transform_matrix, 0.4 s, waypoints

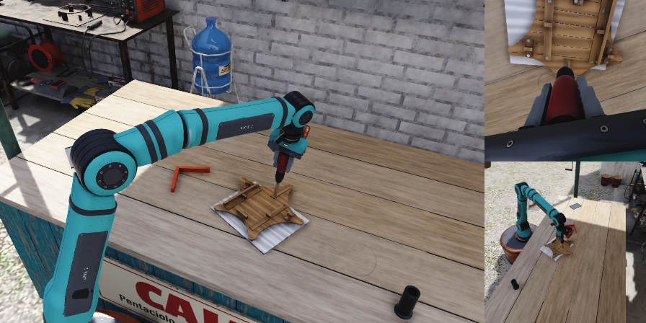R 710 -385 947, 4 12 -99, 7 99 13, 34. Base. Camera -267 -667 1732, 73 32 -61, 41 -91 2
matrix: -0.997 0.067 0.045 0.710 0.073 0.990 0.124 -0.385 -0.036 0.127 -0.991 0.947; gripper: 0.034
base: 0.000 0.000 0.000

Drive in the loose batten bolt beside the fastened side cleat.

matrix: -0.997 0.072 -0.013 0.699 0.072 0.997 -0.001 -0.408 0.013 -0.002 -1.000 0.954; gripper: 0.024
